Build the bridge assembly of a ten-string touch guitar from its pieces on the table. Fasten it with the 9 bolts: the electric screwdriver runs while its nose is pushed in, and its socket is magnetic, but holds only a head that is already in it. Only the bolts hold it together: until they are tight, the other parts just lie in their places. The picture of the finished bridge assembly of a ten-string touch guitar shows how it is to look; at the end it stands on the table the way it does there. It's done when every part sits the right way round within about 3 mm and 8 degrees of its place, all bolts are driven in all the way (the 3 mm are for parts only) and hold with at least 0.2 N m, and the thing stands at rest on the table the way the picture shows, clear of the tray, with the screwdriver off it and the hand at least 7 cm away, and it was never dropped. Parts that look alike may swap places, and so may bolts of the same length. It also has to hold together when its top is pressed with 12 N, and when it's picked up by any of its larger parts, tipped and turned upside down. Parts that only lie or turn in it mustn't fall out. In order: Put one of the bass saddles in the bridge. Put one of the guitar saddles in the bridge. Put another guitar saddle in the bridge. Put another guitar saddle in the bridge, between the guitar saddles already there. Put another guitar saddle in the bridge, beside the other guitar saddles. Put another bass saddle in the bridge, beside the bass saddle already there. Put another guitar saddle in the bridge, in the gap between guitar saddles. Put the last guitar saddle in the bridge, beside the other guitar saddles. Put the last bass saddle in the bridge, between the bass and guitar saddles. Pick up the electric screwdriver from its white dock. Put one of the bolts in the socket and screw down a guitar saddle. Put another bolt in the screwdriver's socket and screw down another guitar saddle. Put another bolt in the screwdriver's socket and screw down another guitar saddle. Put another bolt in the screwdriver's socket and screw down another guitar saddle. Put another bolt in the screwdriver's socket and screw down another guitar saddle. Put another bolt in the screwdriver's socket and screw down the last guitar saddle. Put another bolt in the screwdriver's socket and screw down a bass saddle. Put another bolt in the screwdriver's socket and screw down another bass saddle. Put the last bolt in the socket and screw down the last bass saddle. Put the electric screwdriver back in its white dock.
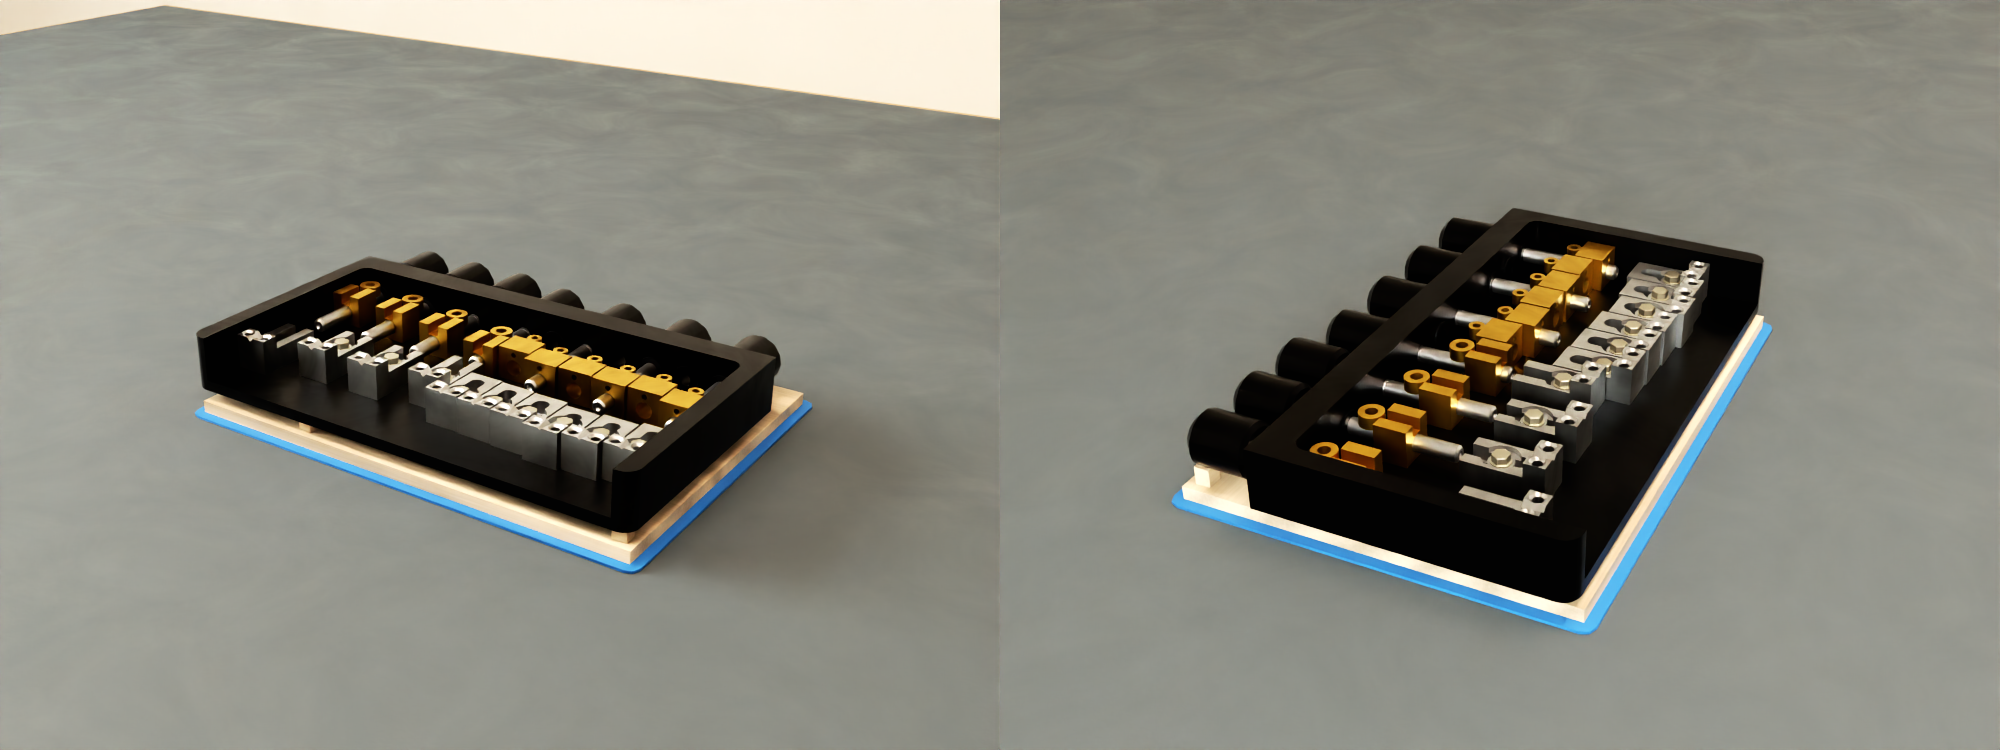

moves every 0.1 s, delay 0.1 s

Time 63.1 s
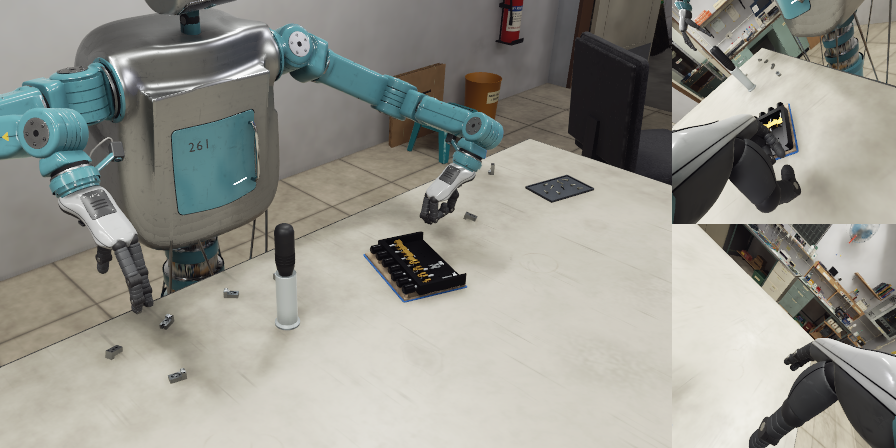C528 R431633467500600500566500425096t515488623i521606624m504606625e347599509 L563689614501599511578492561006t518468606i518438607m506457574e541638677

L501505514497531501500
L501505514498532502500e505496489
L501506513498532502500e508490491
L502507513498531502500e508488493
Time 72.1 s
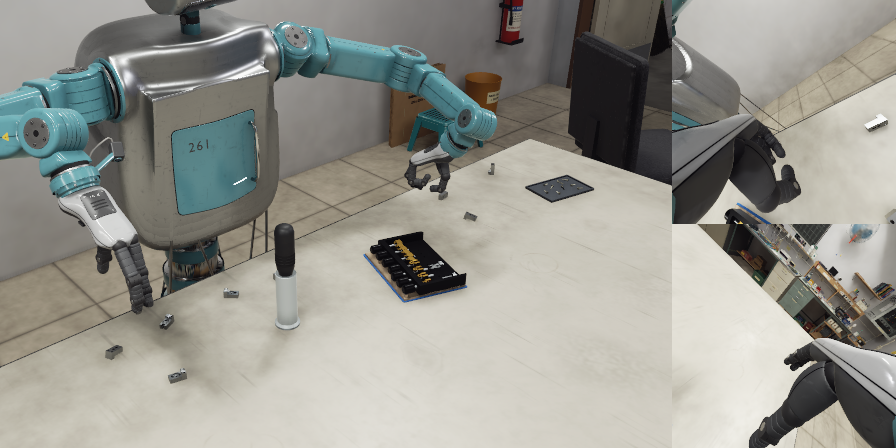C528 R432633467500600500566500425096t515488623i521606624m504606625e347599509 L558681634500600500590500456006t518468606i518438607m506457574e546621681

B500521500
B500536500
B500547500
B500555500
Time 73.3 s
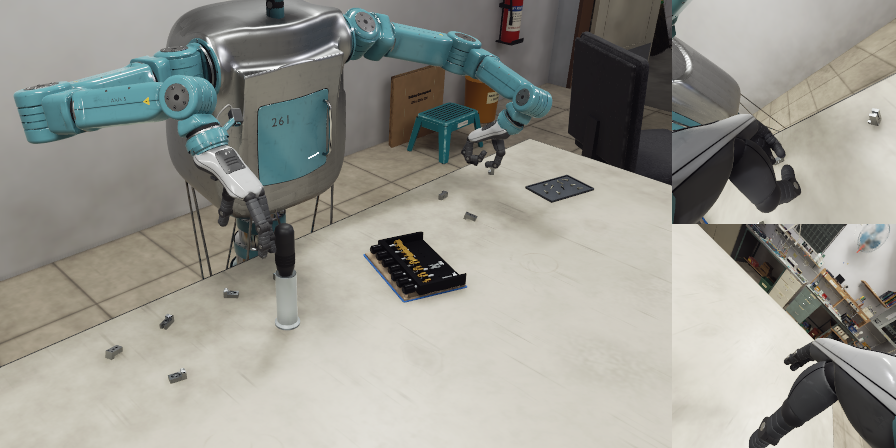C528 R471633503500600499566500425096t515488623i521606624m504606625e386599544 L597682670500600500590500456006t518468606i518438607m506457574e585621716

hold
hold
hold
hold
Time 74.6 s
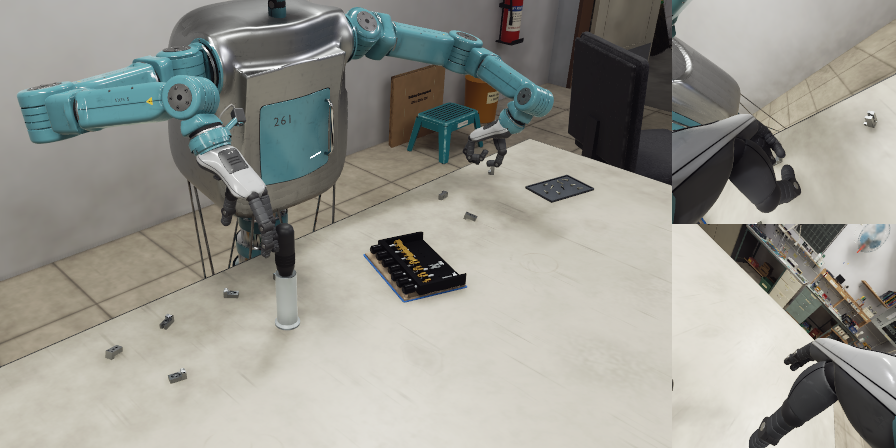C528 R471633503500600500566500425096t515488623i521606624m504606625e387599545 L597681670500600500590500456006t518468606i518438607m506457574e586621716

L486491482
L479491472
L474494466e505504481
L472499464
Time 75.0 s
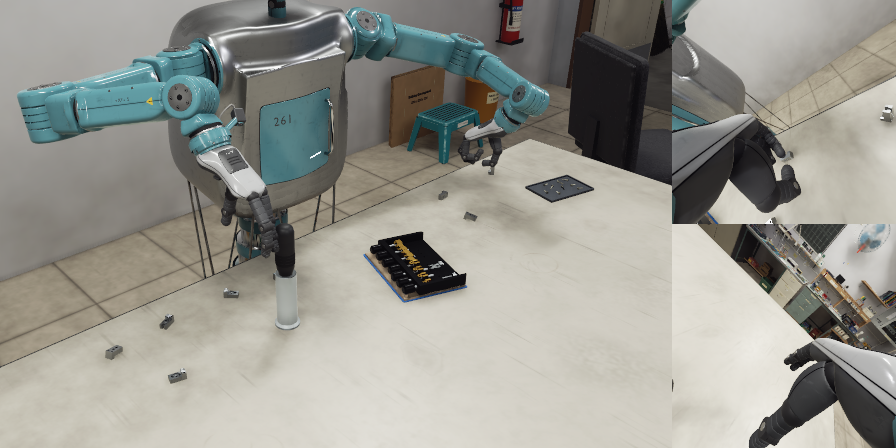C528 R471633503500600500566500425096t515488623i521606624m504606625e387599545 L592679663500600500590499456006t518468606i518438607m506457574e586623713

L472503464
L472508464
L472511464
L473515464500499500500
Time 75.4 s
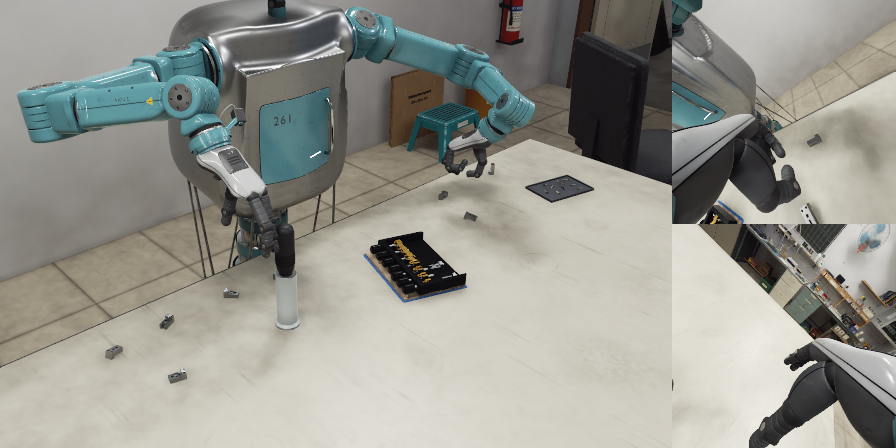C528 R471633503500600500566500425096t515488623i521606624m504606625e387599545 L580680648500600500590500456006t518468606i518438607m506457574e588628702

L474519466e497516469
L475524468
L478527470
L483526478
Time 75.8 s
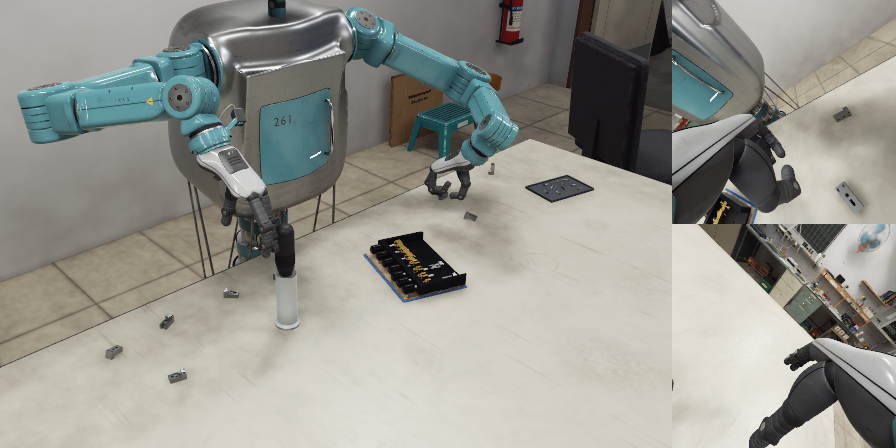C528 R471633503500600500566500425096t515488623i521606624m504606625e387600545 L568688633501600501590500457006t518468606i518438607m506457574e586635689

L489520486
L495511494
hold
hold
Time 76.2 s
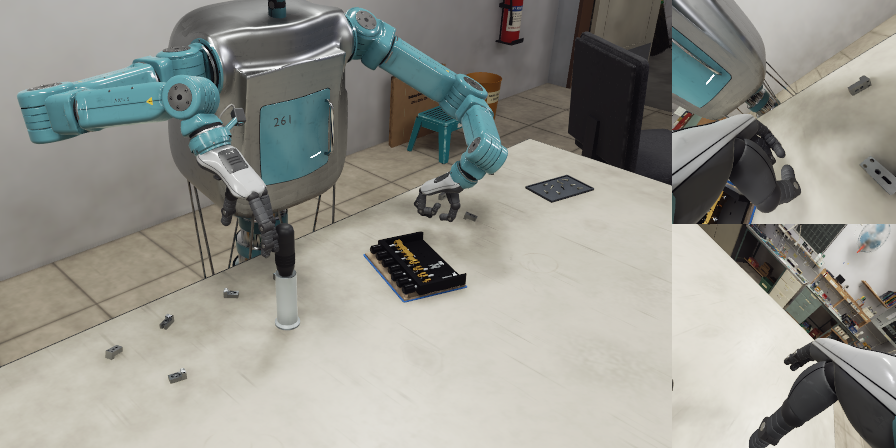C528 R471633503500600500566500425096t515488623i521606624m504606625e387600545 L563696626500600501590500457006t518468606i518438607m506457574e583640682

L501500500
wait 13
Lt500501500i500499500
L504501502504500498500t499507500i499494500
L510501504510500496500t499511501i499489500e502494487
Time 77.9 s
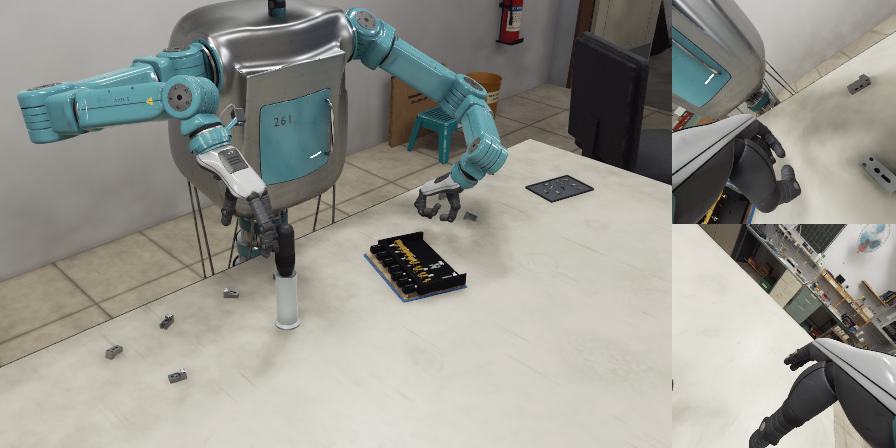C528 R471633503500600500566500425096t515488623i521606624m504606625e387600545 L563696626500600500590500457006t518468606i518437608m506457574e583640682

L518500507517500493500e504485477
L524500510523499489500e504479469
L527501512526499488500t500502500e502478464
L528502513527500487500e497481461
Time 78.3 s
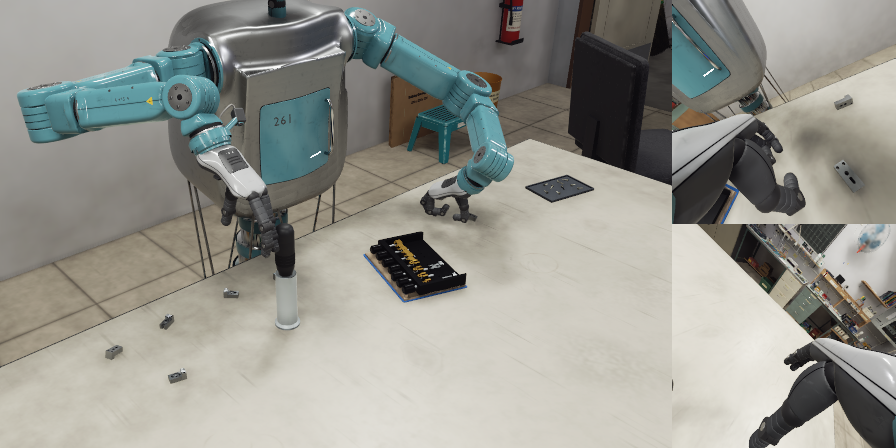C528 R471633503500600500566500425096t515488623i521606624m504606625e387599545 L571697630510597523591500458022t517479607i517427608m506457574e584635673

L528503512527500487500e491487458
L526505511527500488500e483494455
L519508508520500491500e482500463
L510510504509500495500
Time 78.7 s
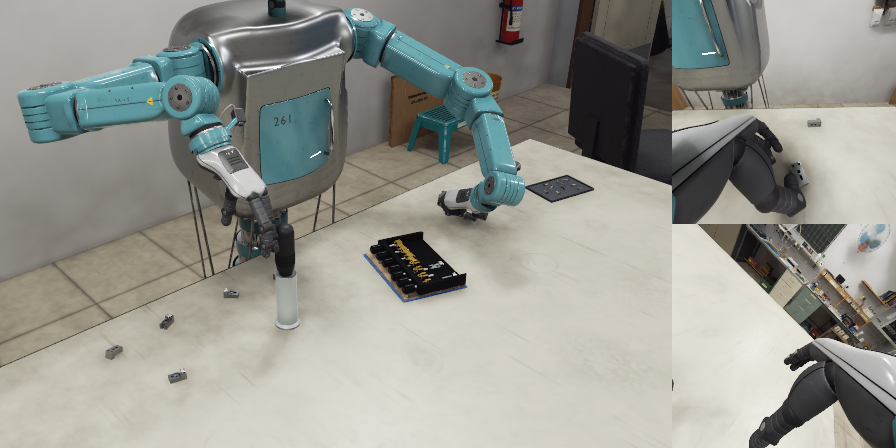C528 R471633503500600500566500425096t515488623i521606624m504606625e387600545 L583698637526577559591501458023t517479607i517426608m506457574e581629656

L503510502
L501507501
L500504500
Lt500499500
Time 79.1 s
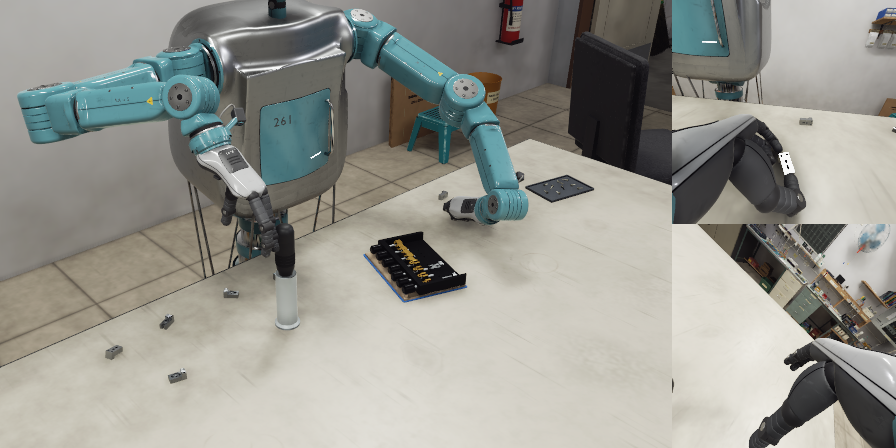C528 R471633503500600500567500425096t515488623i521606624m504606625e387600545 L586701638529571565591501459023t517479607i517426608m506457574e577631650

Lt500493500i500506500
Lt501489499i501511500
Lt500498499i500502499
Lt500498499i500502499m500500498
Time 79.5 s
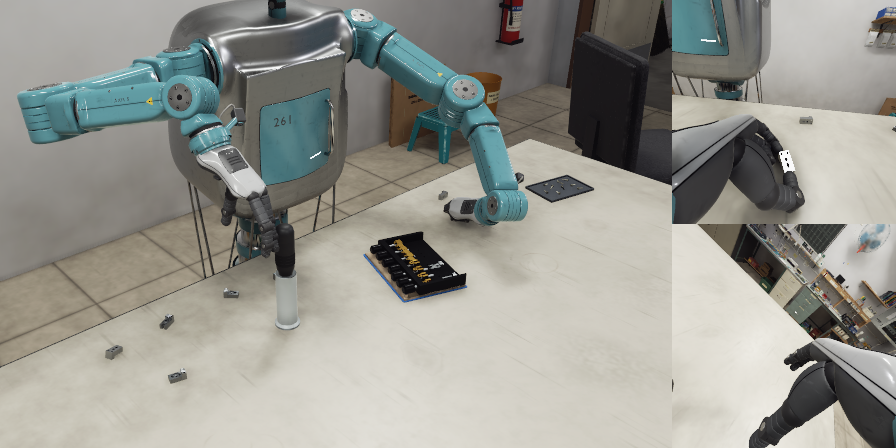C528 R471633503500600500566500425096t515488623i521606624m504606625e387600545 L586701638529571564591501458015t517474607i517431608m506457574e577631650

Lt500496498i501504497m500500497
Lm500500497
Lt501494498i501506498m500500497
Li501507498m500500497
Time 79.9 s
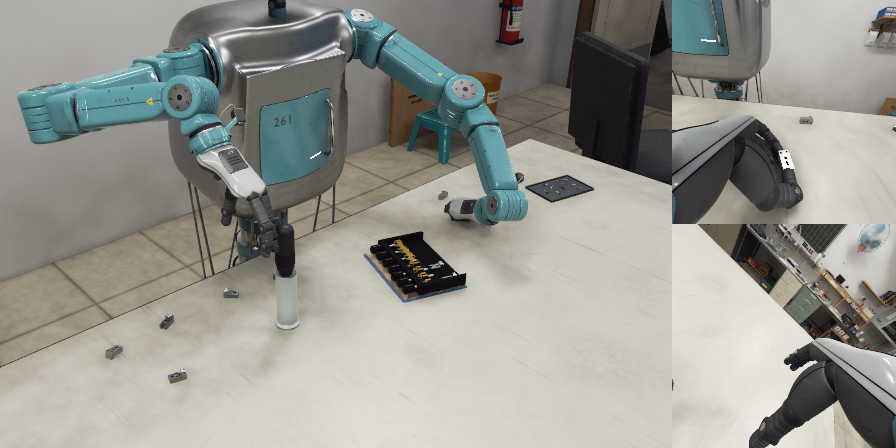C528 R471633503500600500566500425096t515488623i521606624m504606625e387600545 L586701638529571564591501459013t517472606i517432607m506457572e577631650

Lm500500497
Lt500494499m500500497
Lm500500497
Li501507497m500500497
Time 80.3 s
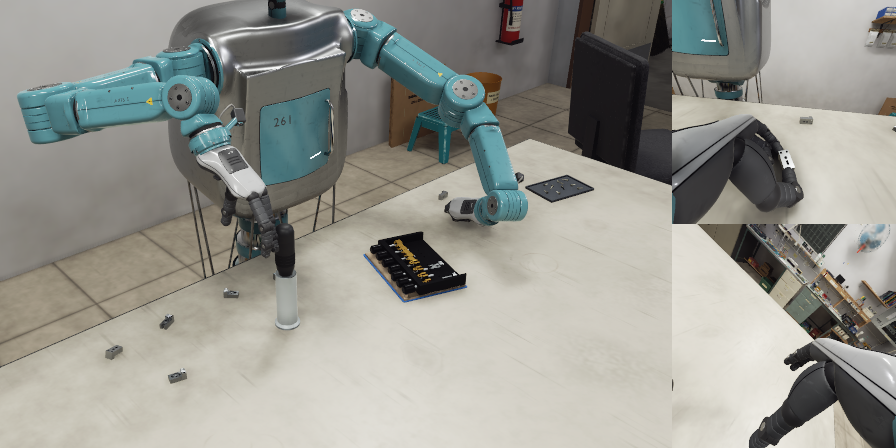C528 R471633503500600500566500425096t515488623i521606624m504606625e387600545 L586701638529571564591501459013t518472606i517432607m506457568e577631650

Lm500500497
hold
L500500500499500500500m500499498
L500498500495500502500
L500496501490500505500
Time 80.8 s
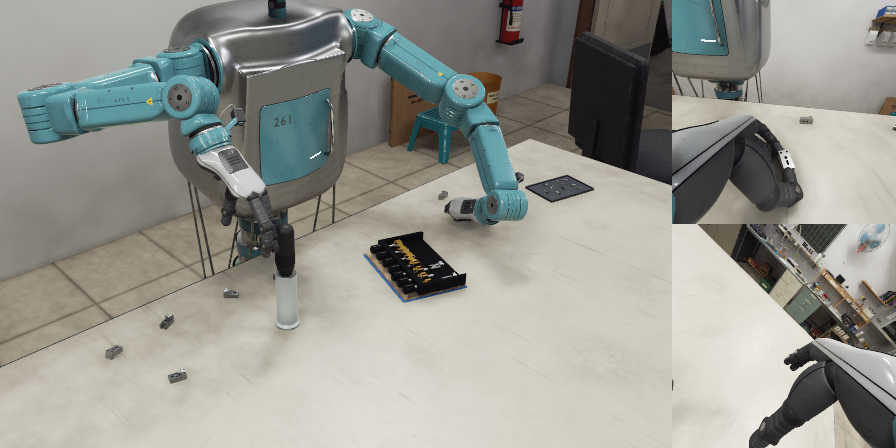C528 R471633503500600500566500425096t515488623i521606624m504606625e387600545 L586701638529572563591500458013t518472606i517432607m506456564e577631651

L501495502481500508500m500499499
L501495502474500511500e526481544
L501495502471500513500
L501497503471500514500
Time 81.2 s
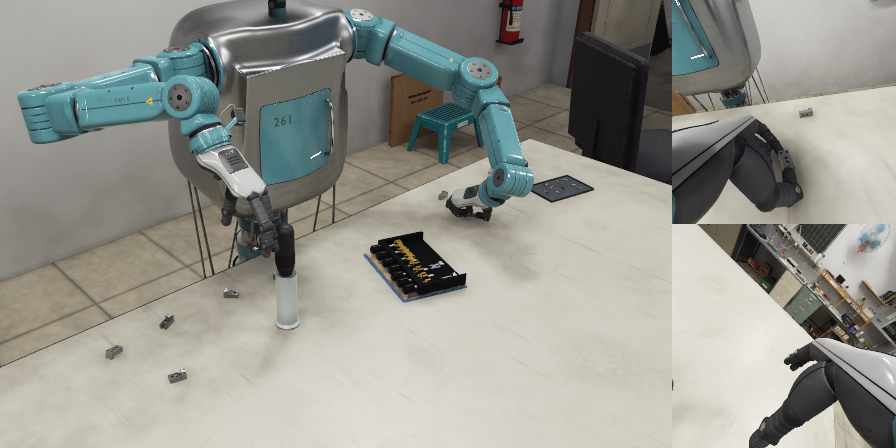C528 R471633503500600500567500425096t515488623i521606624m504606625e387600545 L586700638518590539591500458013t518472606i517432607m506455563e586625664

L502498503471500514500
L502499503471500513500i501508497
L501499503471500513500e503497543
L501499503471500514500
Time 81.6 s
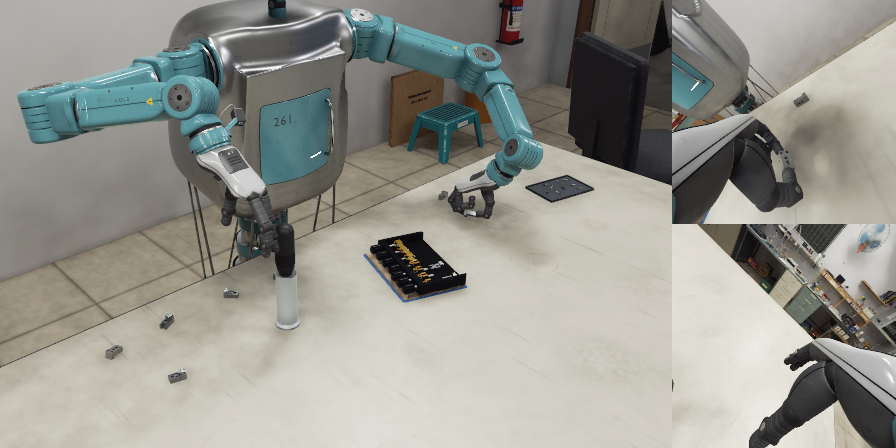C528 R471633503500600500567500425096t515488623i521606624m504606625e387600545 L585699637499600497591499458013t518472606i517433607m506455563e591622684

L501500503471500514500i501507497
L502502504471500513500
L502502503471500513500
L500502501472500512500e491515519
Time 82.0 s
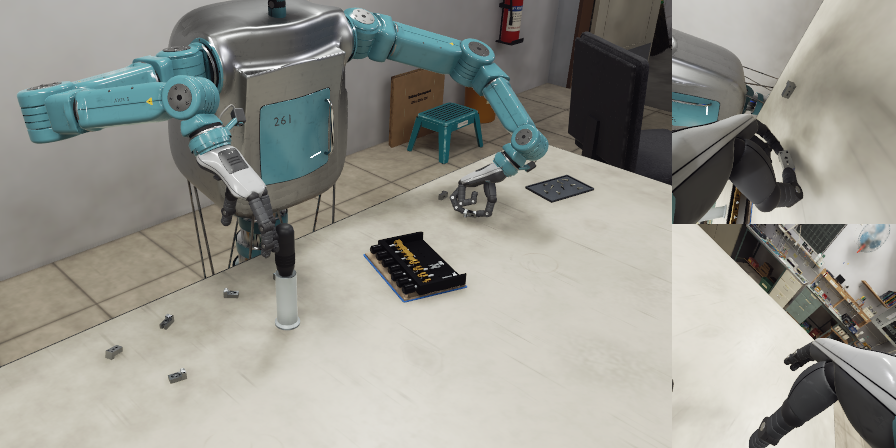C528 R471633503500600500567500425096t515488623i521606624m504606625e387599545 L585699637480588456591500458013t518472606i517433607m506455563e590623700

L499503498479501509500e487527513
L500504501488500505500t500495498i501506498e484534510
L501505503t500498499i500502499e487526507
L502502502t500501500i500499500
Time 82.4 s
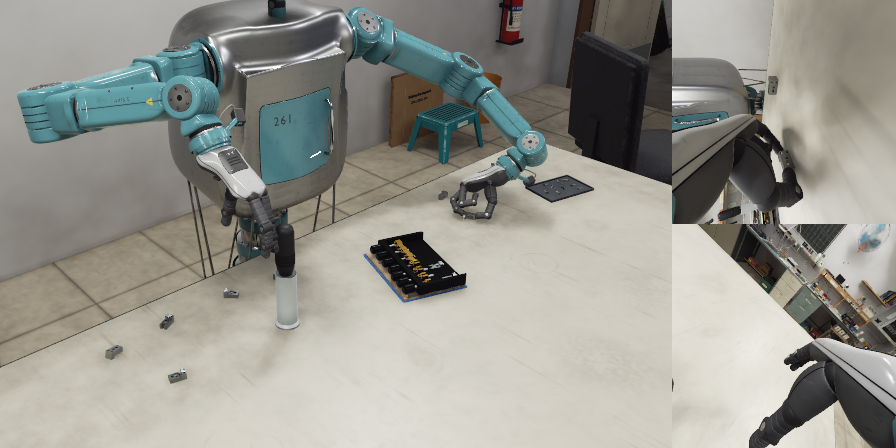C528 R471633503500600500566500425096t515488623i521606624m504606625e387599545 L585699636471571436591500458013t518472606i517433607m506455563e584634706

L501501501500500500500t500501500
Lt500502501i500498500
Lt500503500i500498500
Lt499506501i499495500m500500501
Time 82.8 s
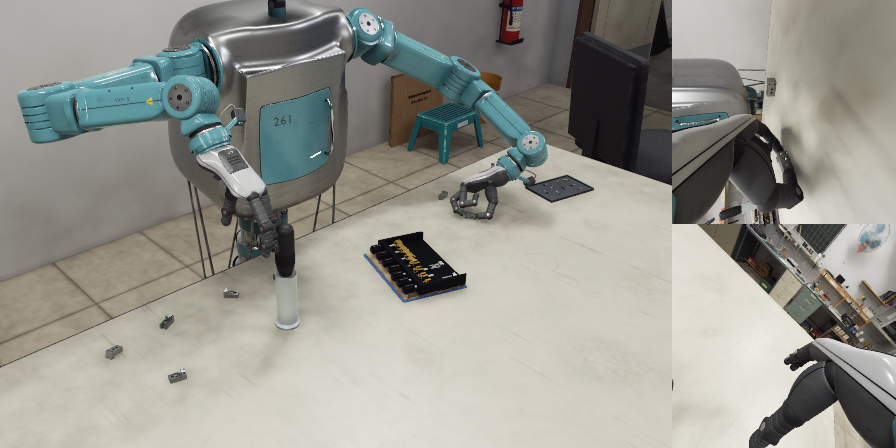C528 R471633503500600500566500425096t515488623i521606624m504606625e387599545 L585699637471571436591500458016t517474607i517431608m506455563e583636707

Lt499506500i499495500m500501505
Lm500502507
Lm500502508
Lm500500506
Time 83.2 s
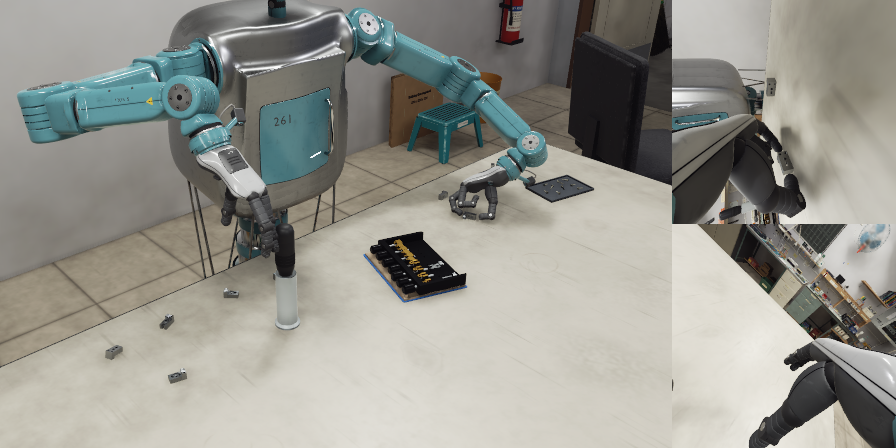C528 R471633503500600500566500425096t515488623i521606624m504606625e387599545 L585699637471571436591500458024t516480607i516426608m506457568e583636707

L500499500m500500505
L499497499502500499500
L495490497509500496500
L490483494518500492500t500497500i500502500
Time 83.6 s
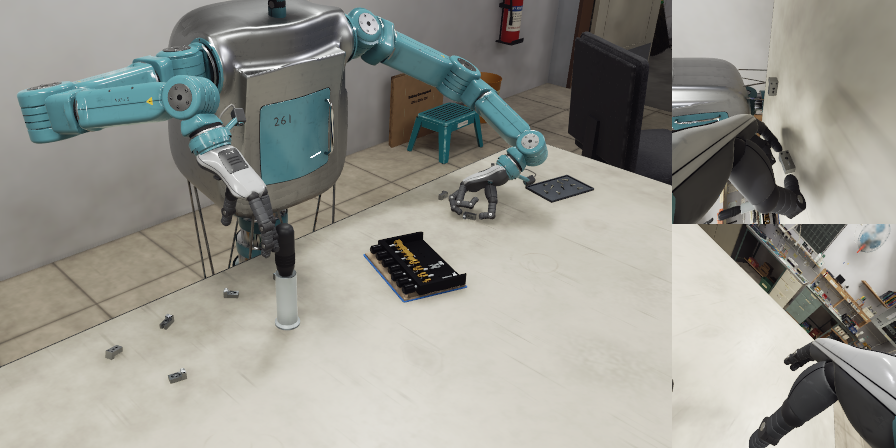C528 R471633503500600500566500425096t515488623i521606624m504606625e387599545 L585699636472573438591500458024t516480607i516426608m506457574e583636707

L480485489524500489500t501491499i501508500
L470493484528500488500t501491500i501507500
L466498481529500487500t500498499i500502499m500500499
L466500480529499487500t500497498i500502498m500500497
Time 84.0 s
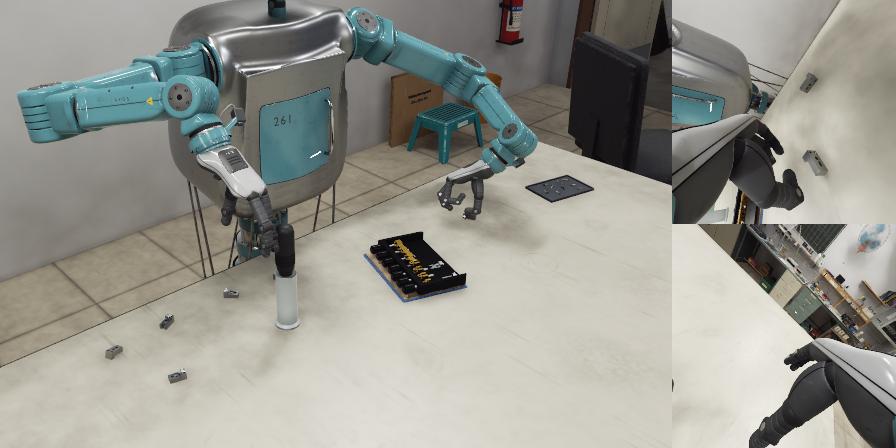C528 R471633503500600500566500425096t515488623i521606624m504606625e387599545 L575695632485594468591500458013t517473607i517432608m506457574e586633702

L472501483524499489500t500496498i501505498
L479501487518500492500m500500497
L489500493510500496500t501495499i501505499m500500497
L496500498t501495499i501504499m500500497
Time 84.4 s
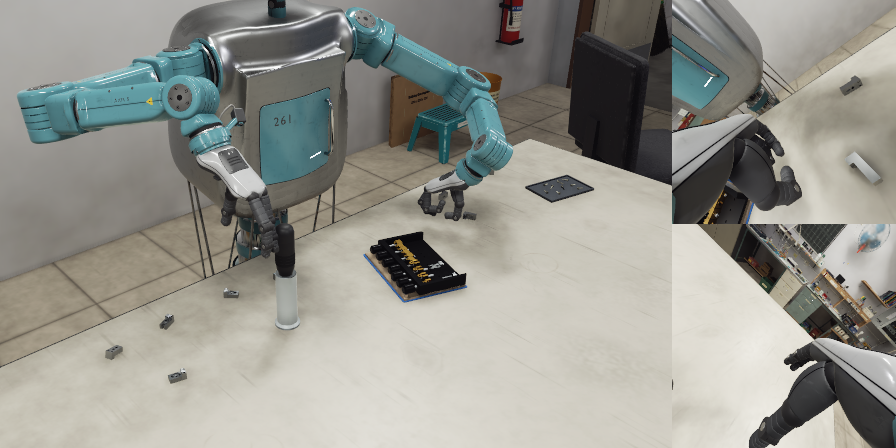C528 R471633503500600500566500425096t515488623i521606624m504606625e387599545 L565696627500600499591500458008t517469605i518436606m506457571e585636684

Lm500500497
Lt500496500i500503500m500500497
Lt500497500i500503500m500500497
Lm500500497
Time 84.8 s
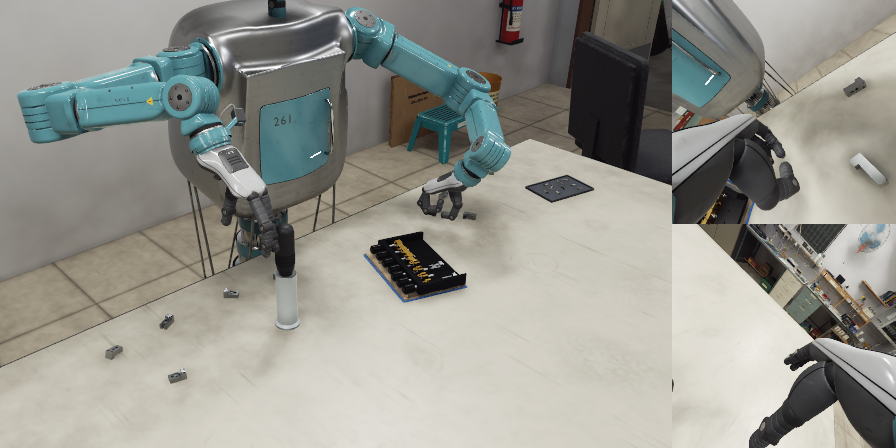C528 R471633503500600500567500425096t515488623i521606624m504606625e387599545 L565696627500600500591500458001t518464604i519440605m506457567e585636683

Lt500505502i499497503m500500506
Lm500500506
Lm500500506
Lm500499504
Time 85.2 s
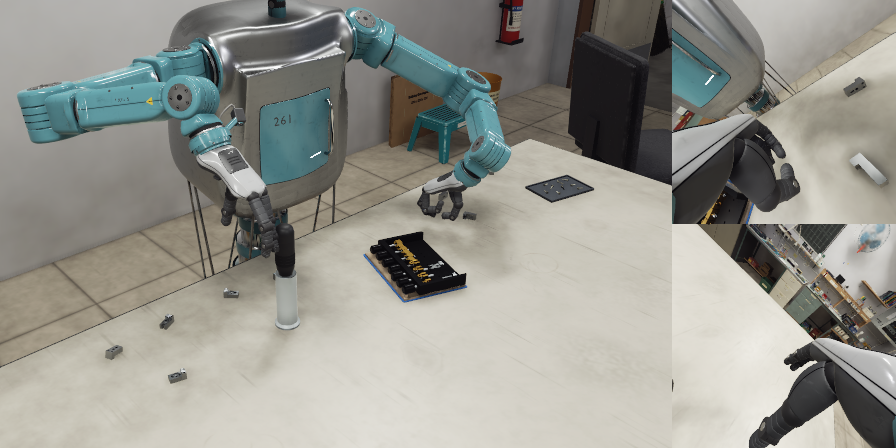C528 R471633503500600500566500425096t515488623i521606624m504606625e387599545 L565696627500600500591500458005t518467606i518438608m506457571e585636683

Lm500500502
Lm500500502
Lm500500501
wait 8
L504501502504500498500t499506501i499494500
L510501505511501495500t499510501i499489499
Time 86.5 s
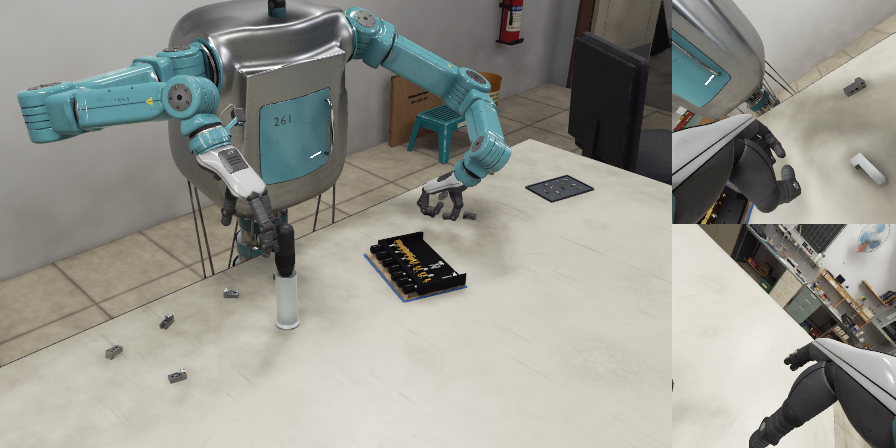C528 R471633503500600500566500425096t515488623i521606624m504606625e387599545 L565696627500600500591500458006t518468606i518437608m507457574e585636683

L516501507518502492500e500494477
L521502509523502489500t499507501e501486468
L524502511526502487500t500503499e500481463
L525502512526502487500e496482461
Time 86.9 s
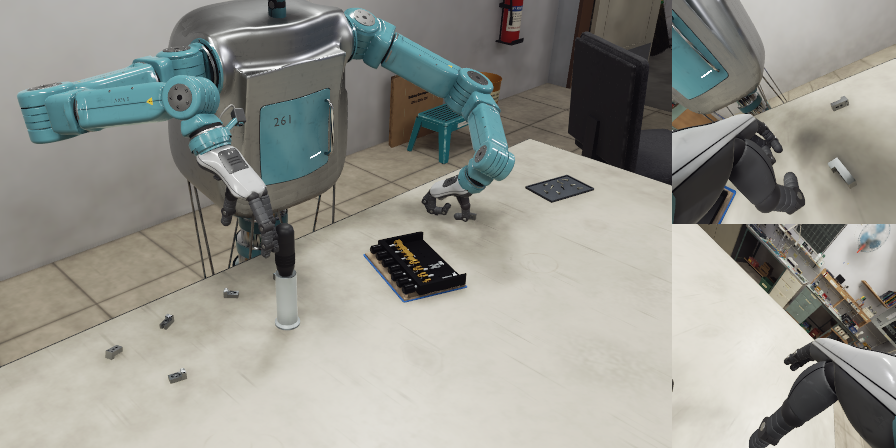C528 R471633503500600500566500425096t515488623i521606624m504606625e387600545 L572697631511597523590500456021t517478607i517427607m506457574e585634674

L525503512526502487500e490487459
L524505511527502487500e483494456
L518508509520502490500e483499464
L509512505509501495500
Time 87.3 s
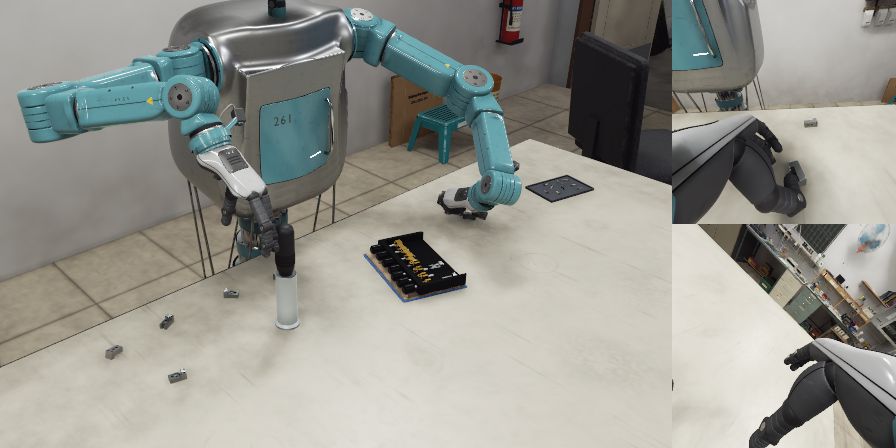C528 R471633503500600500566500425096t515488623i521606624m504606625e387599545 L583698638529577557589501454023t517479606i517426607m506457574e581628656

L503511502
L501508501
hold
L499502500
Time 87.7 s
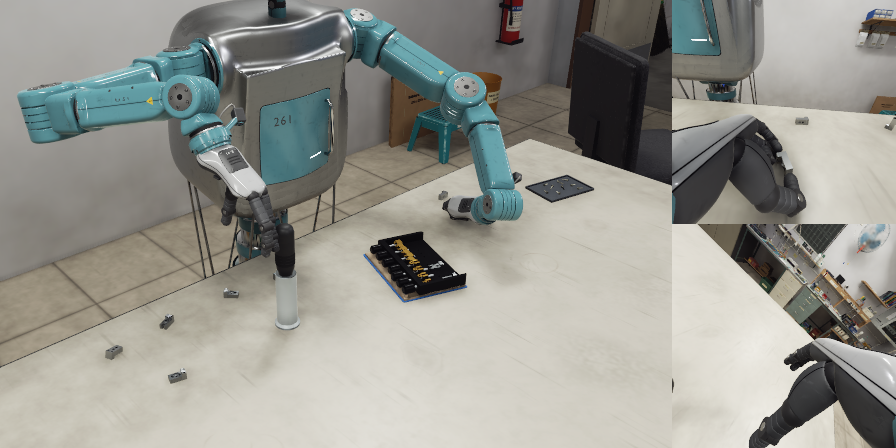C528 R471633503500600500567500425096t515488623i521606624m504606625e387600545 L586701639532571563589501454023t517479606i517426607m506457574e577630651

Lt500494500i500506500
Lt500489500i501511500
Lt499498500i500501500
Lt500497499i501502499m500500498
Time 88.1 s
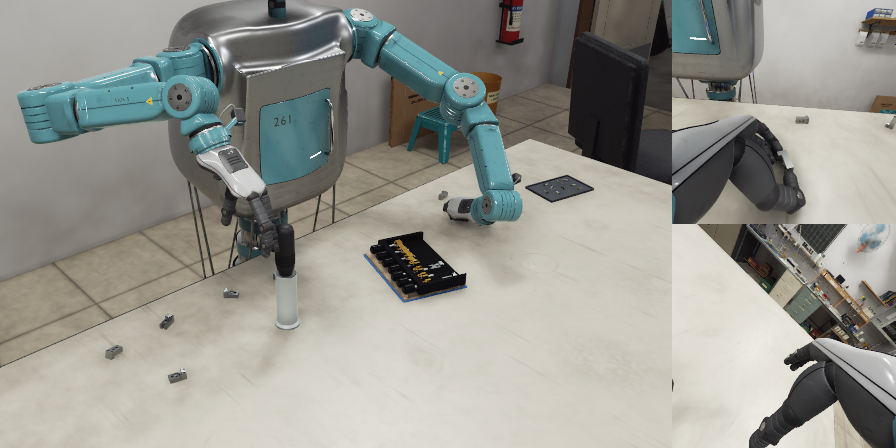C528 R471633503500600500566500425096t515488623i521606624m504606625e387600545 L586702639532571563588501453016t517475606i517431607m506457574e577630651

Lt500495498i501504498m500500497
Lm500500497
Lt500494498i500506498m500500497
Lt500494498m500500497
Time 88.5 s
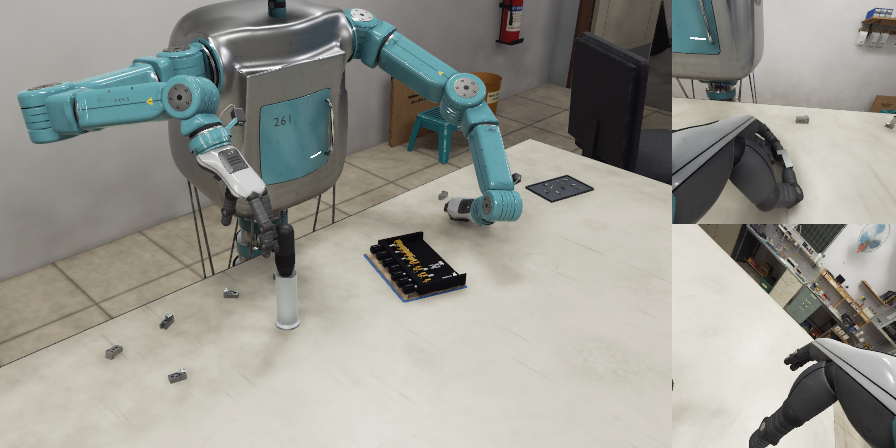C528 R471633503500600500566500425096t515488623i521606624m504606625e387600545 L586702639532571563589501453013t517473606i518433607m507457571e577631651

Li501506498m500500497
Lm500500497
Lm500500497
Lm500500497
Lm500500497
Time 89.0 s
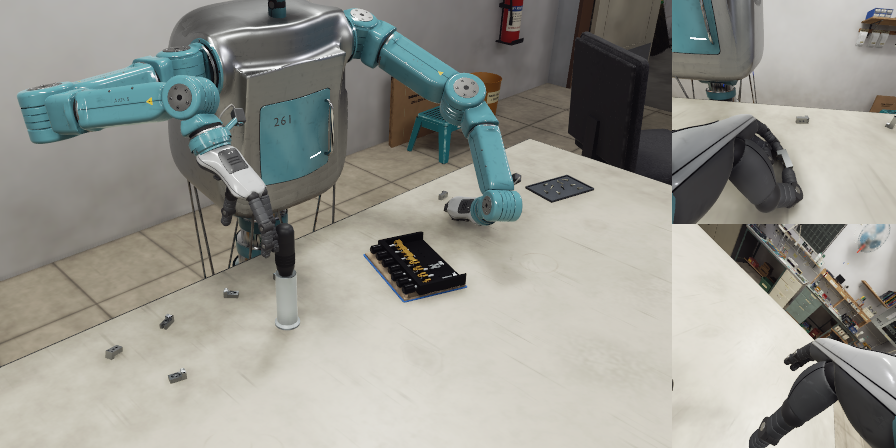C528 R471633503500600500566500425096t515488623i521606624m504606625e387600545 L586702639532571563588501453013t517472606i518433607m507457566e577631651

hold
L500500500499500500500m500499498
L500498500496501502500
L500496501491501504500m500499499
L501495501483500509500m500499499
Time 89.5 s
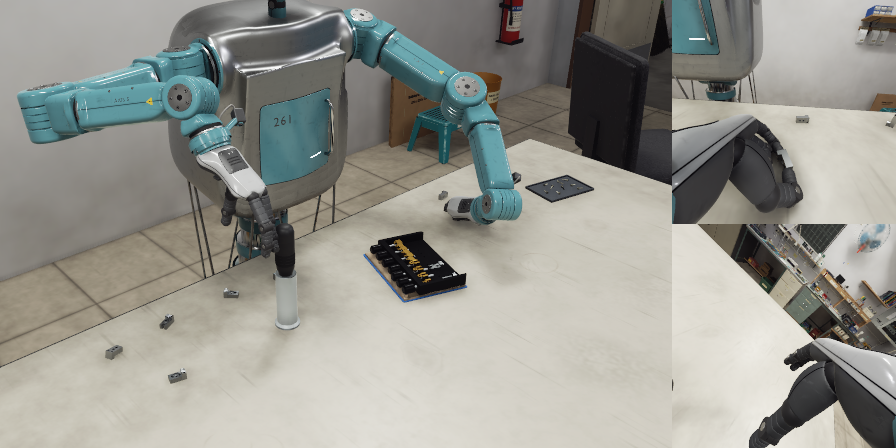C528 R471633503500600500566500425096t515488623i521606624m504606625e387600545 L586701639532573561588501453013t517472606i518433607m507456563e578630652

L502495501476499513500e524481540
L502496502472499515500
L501497502471500515500
L501498502471500515500
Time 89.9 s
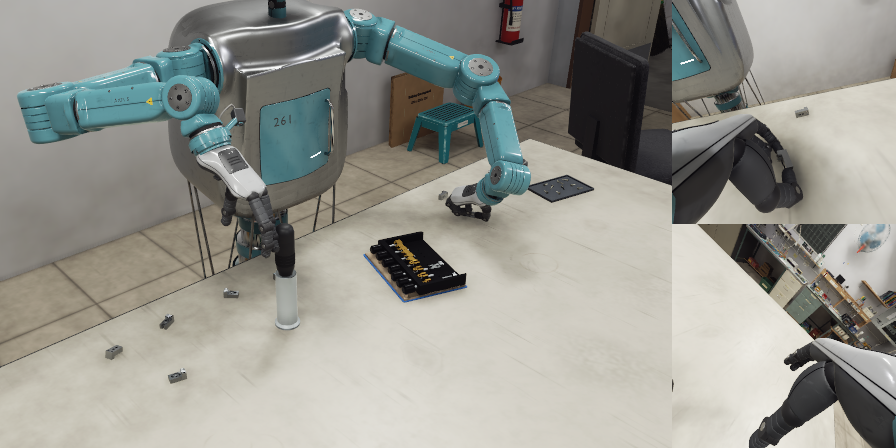C528 R471633503500600500567500425096t515488623i521606624m504606625e387600545 L586700638518592534588500453014t517472606i518433607m507455563e588623668

L501499502472500515500t501493498i501507498
L502499502472500515500
L501500502472500515500e500499539
L501500503472500515500
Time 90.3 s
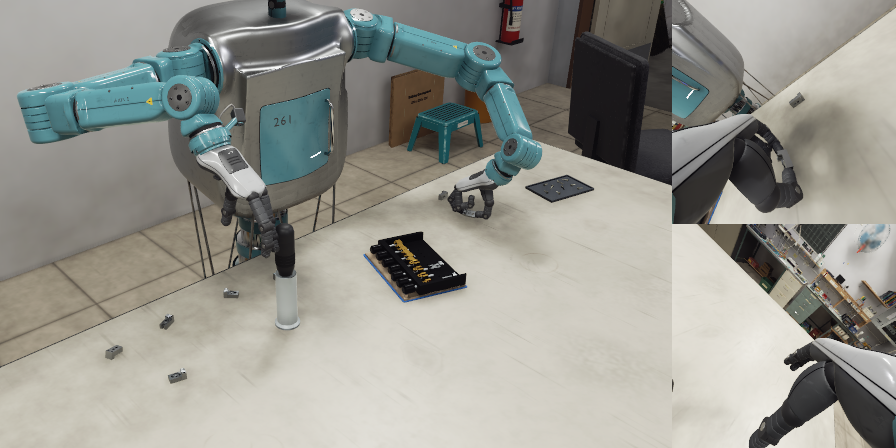C528 R471633503500600500567500425096t515488623i521606624m504606625e387600545 L585700637497600493588500453013t517472606i518433607m507455563e591622687

L502500503473500514500
L502501502479500511500
L501501501485500507500
L500501501489500505500
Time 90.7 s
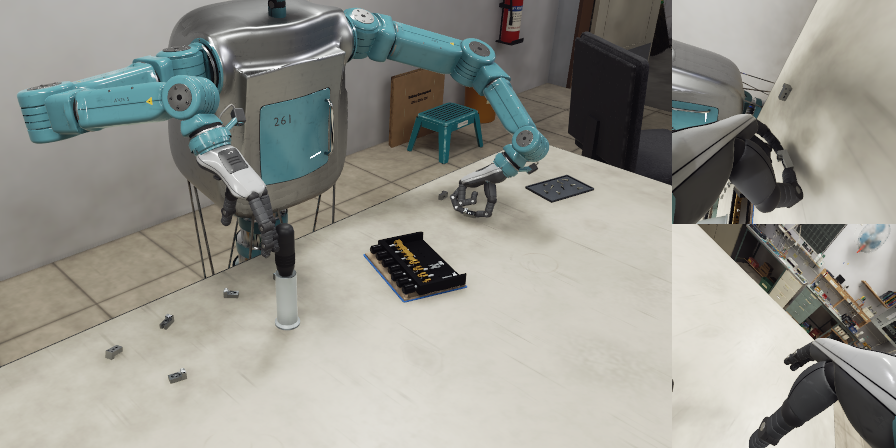C528 R471633503500600500567500425096t515488623i521606624m504606625e387599545 L585699637478588458588500453013t518472606i518433607m507455563e590623699

L500501501490500505500
L499502500490500506500e494514507
L499501498490501505500e488528508
L499502498491501504500e483537507
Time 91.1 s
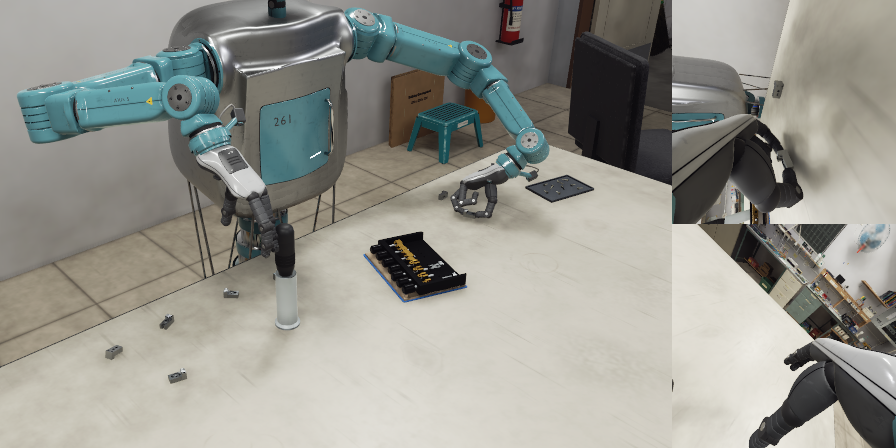C528 R471633503500600500566500425096t515488623i521606624m504606625e387600545 L585699637471578444588499453013t518472606i518433607m507455563e588627703

L500504502493500504500t500495498i500505498e481536506
L501504504t500499500i500501500
Lt500501500i500499500e494509502
L501500500500499500500t500502500i500498500
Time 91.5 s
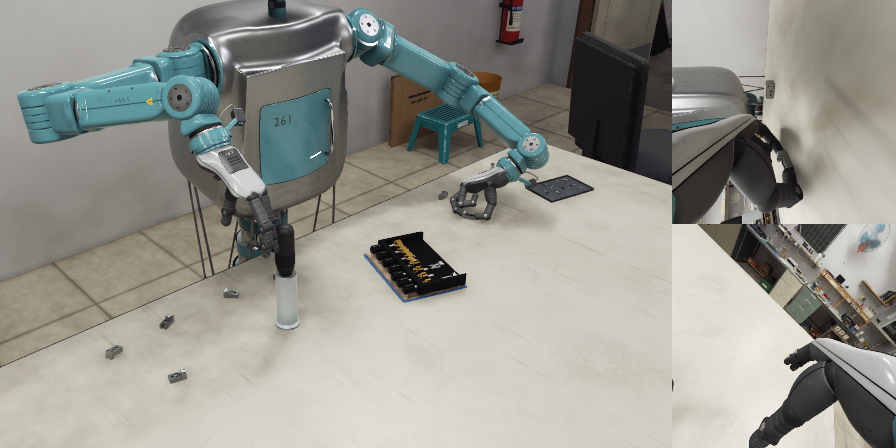C528 R471633503500600500567500425096t515488623i521606624m504606625e387600545 L584700637467570437588500453014t517473606i517433607m507455563e582640705

Lt500503501i500498500
Lt500503500i500498500
Lt499507501i499494500m500501502
Lt499508501i499495500m500501506
